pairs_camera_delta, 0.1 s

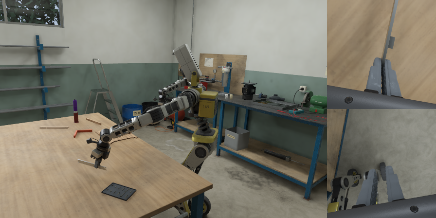R -12 51 2120, -3 97 24, 36 -22 91, 16. L -382 325 1332, -34 87 37, 42 -21 88, 4. Base. Camera 708, 3 -97 -25

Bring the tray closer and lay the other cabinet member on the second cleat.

R: position x=+0 y=+0 z=+0 | L: position x=+13 y=-24 z=+21 rotation rx=+0.2 ry=+0.1 rz=-0.1 grip=-2
